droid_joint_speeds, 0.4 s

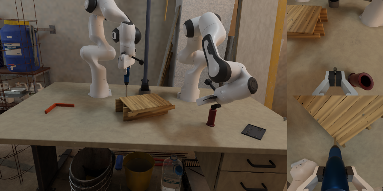R joints 19 -28 21 156 13 52 -45, 342 -124 266, 0 0 -100, 97 -25 0, 37. L joints 22 35 -30 104 32 102 9, 525 318 158, -71 -41 -57, -50 86 1, 2. Camera 1473 -35 515, -94 2 -33, 0 100 5

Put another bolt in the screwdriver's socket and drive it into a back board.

[0.00, 0.00, 0.00, 0.01, 0.00, -0.01, 0.00, 0.66, -0.06, -0.17, 0.03, 0.53, 0.98, -0.20, 0.52, 0.99]
